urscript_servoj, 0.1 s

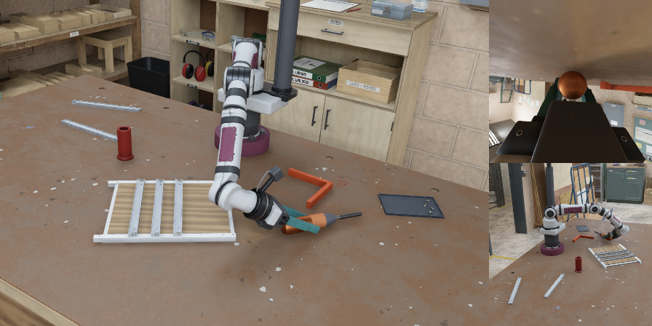R joints -27 82 51 19 106 7, 295 369 17, -70 53 -48, -60 -80 0, 36. Camera 1260 738 690, -77 -44 -46, -52 85 6
servoj([-0.4773, 1.4283, 0.8983, 0.3283, 1.8475, 0.1280])
rq_move(139)

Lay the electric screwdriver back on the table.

rq_move(82)
